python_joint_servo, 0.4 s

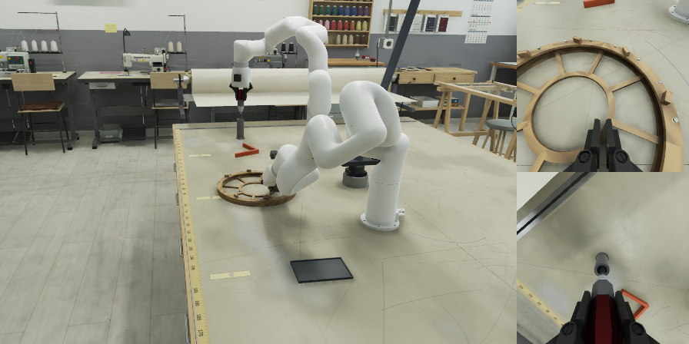R joints -14 4 -41 112 3 65 69, 348 -724 235, -1 0 -100, -82 57 0, 32. L joints -49 52 55 150 -70 -5 -26, 356 45 34, 0 -71 -70, -100 0 -1, 7. Camera 728 1462 645, -20 -91 -35, -98 21 2
right.servo_j([-0.248, 0.075, -0.707, 1.953, 0.046, 1.134, 1.203])
right.gripper.move(0.032)
left.servo_j([-0.852, 0.915, 0.964, 2.624, -1.224, -0.082, -0.453])
left.gripper.move(0.007)

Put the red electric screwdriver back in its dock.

right.servo_j([-0.256, 0.111, -0.703, 2.015, 0.073, 1.045, 1.182])
right.gripper.move(0.000)
left.servo_j([-0.841, 0.913, 0.951, 2.621, -1.223, -0.084, -0.449])
left.gripper.move(0.008)
